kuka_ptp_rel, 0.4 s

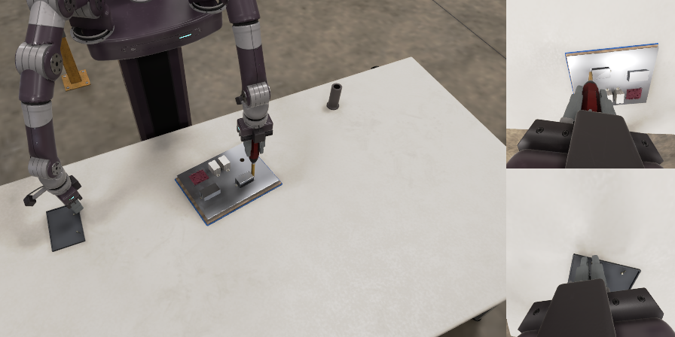R joints 34 60 50 43 5 31 -151, 411 -412 33, -4 8 -100, 92 38 0, 8. L joints -6 62 0 89 3 28 -3, 524 138 162, 2 -2 -100, -12 -99 2, 30. Torso joints 826. Base. Camera 1300 -242 1193, -55 27 -79, 42 91 2

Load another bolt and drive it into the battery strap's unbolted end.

R: PTP_REL {A1 -0.03, A2 0.06, A3 -0.06, A4 -0.04, A5 -0.03, A6 0.05, A7 0.05}
R: GRIP(9.0)
L: PTP_REL {A1 0.06, A2 0.27, A3 0.09, A4 -0.16, A5 0.02, A6 -0.18, A7 -0.08}
L: GRIP(0.1)
